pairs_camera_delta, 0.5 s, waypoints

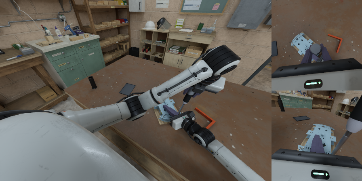R 203 113 618, -35 -34 87, 93 -26 28, 0. L 284 15 478, 23 37 90, 87 33 -35, 34. Base. Head 33 43. Camera 558, 0 -73 -68

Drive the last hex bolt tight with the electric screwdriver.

R: position x=+1 y=+5 z=+3 rotation rx=-1.0 ry=+0.3 rz=-0.2 grip=+1 | L: position x=+1 y=+1 z=+5 grip=-10 | base forward=+0 left=+0 turn_left=+0.0
